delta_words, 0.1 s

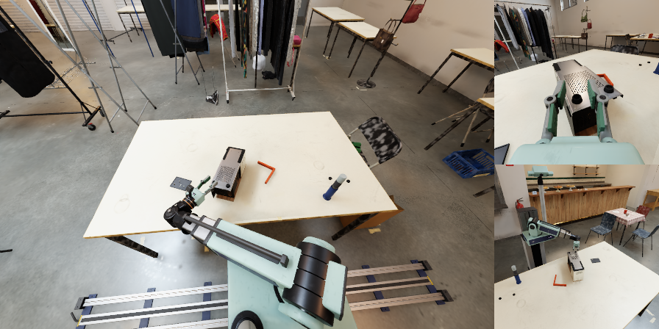R -180 702 455, 57 3 82, 82 2 -57, 38. Base. Camera 1658, 0 78 63, 100 0 0

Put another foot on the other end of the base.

R right 26 up 34 away 5 tipaway 3 cw 3 tipleft 8 close 4
